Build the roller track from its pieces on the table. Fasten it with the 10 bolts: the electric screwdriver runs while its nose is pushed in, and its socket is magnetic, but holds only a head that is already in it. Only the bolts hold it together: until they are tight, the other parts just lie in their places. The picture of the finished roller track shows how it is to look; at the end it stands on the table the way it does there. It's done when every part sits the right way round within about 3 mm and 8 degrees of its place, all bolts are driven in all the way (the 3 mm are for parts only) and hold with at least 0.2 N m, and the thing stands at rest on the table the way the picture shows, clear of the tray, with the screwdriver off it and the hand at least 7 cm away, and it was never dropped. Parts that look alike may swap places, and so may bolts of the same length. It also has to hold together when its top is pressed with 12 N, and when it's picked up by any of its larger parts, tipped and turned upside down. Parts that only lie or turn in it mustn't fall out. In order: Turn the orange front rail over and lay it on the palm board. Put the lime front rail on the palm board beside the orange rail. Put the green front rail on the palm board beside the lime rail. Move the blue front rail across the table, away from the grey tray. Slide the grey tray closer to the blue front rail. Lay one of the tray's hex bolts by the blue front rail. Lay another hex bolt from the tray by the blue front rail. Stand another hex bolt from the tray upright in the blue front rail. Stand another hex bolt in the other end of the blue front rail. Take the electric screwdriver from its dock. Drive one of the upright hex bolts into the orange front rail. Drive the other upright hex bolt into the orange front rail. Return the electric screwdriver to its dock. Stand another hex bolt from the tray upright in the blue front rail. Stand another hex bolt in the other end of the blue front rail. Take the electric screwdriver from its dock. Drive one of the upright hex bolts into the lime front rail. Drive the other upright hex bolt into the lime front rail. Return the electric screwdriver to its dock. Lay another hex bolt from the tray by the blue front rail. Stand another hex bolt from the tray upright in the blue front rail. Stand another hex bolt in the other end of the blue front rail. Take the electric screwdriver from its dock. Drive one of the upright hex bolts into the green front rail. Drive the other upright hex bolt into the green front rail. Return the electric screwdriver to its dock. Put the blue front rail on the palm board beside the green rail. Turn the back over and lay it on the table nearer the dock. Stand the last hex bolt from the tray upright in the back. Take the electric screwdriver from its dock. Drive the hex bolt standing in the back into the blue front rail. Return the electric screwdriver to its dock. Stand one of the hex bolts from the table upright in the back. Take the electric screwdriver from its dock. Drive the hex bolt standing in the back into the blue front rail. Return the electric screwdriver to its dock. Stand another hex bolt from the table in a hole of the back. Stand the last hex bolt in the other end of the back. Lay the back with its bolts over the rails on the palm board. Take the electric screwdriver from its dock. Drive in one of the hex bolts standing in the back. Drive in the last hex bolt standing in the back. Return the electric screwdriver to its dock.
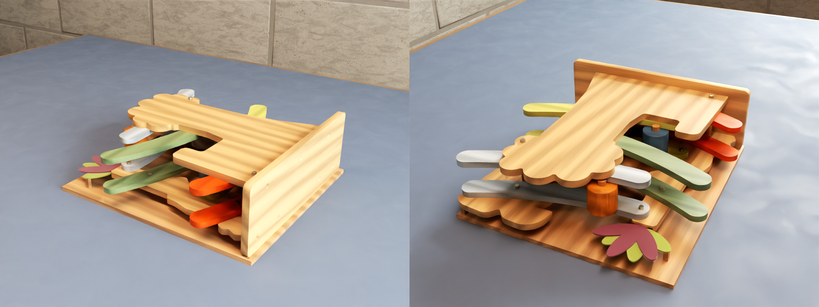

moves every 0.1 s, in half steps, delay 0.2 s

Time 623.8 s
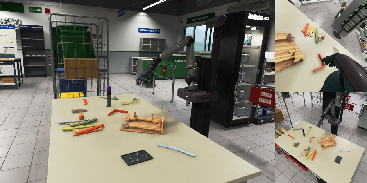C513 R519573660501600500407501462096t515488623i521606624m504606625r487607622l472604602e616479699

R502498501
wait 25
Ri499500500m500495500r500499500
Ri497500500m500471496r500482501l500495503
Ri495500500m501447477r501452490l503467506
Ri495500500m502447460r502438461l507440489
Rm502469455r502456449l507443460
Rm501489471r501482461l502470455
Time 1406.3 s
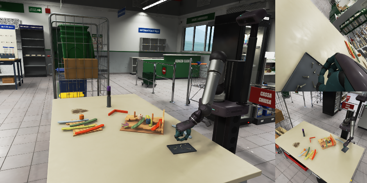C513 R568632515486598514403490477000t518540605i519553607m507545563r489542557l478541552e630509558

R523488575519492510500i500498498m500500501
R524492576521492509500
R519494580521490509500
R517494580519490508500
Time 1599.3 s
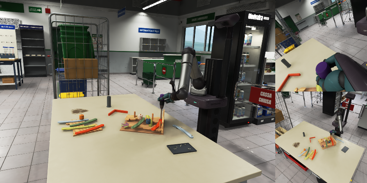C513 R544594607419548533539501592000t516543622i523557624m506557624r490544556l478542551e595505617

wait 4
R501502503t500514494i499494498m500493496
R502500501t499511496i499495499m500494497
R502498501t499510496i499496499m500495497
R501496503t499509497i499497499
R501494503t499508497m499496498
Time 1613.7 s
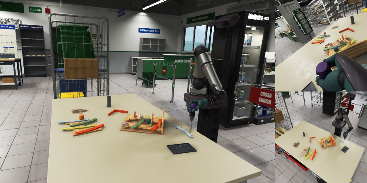C513 R589593541447548430421502561002t516542622i523558624m506558624r490544556l478542551e616501609

R508502503503500499500
R516510501504500498500t500507498
R519514500504500498500
R514514500
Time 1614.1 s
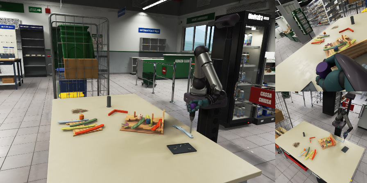C513 R590594541447549431421501561001t517542622i523558624m506558624r490544556l478542551e617502609

R506510502
R503508502
hold
hold
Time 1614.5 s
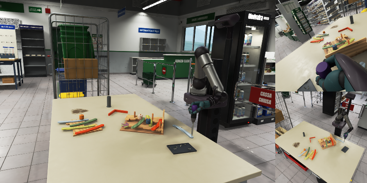C513 R592597541447550431421501561001t517542622i523558624m506558624r490544556l478542551e617504607

R501498503
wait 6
R501498503
R501500503
R501502503i499497500
R501502503
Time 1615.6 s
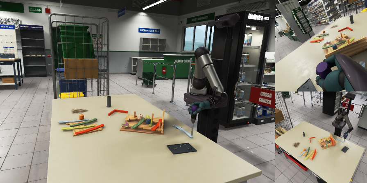C513 R592597541448550431421501561001t517542622i523558624m506558624r490544556l478542551e617504606

R502504501
R505506496503500502500i499495498
R512508489508500505500
R517510485511500509500
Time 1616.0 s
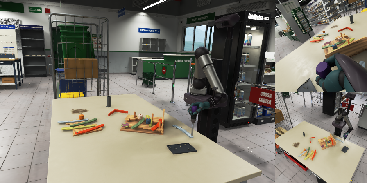C513 R592598540447550431421501561002t517542622i523559625m506558624r490543556l478542551e617504606

R519512482511502512500i500497499
R516512487509502508500t500508497
R509512494
R502510501502500501500
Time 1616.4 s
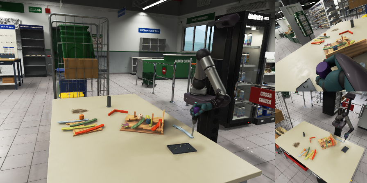C513 R594599537444552435422492562001t517542622i523558624m506558624r490543556l478542551e619508601

hold
hold
hold
R501502503
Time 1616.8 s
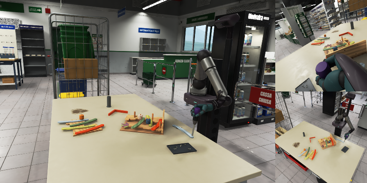C513 R595600537444552436422491561001t517542622i523558624m506558624r490544556l478542551e619509600

R502496501
R502490501
R500486500
R502480501
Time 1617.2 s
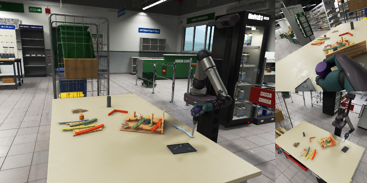C513 R595599537444552436422491561001t517542622i523558624m506558624r490544556l478542551e619508601

R502472501
R503466502
R502466501499500502500
R499466502
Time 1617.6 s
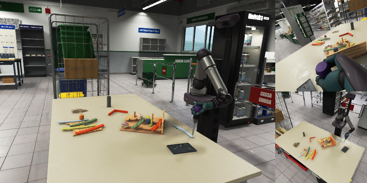C513 R595596537444552436422491561001t517542622i523558624m506558624r490544556l478542551e619506603

R496468502
R496474502
hold
hold
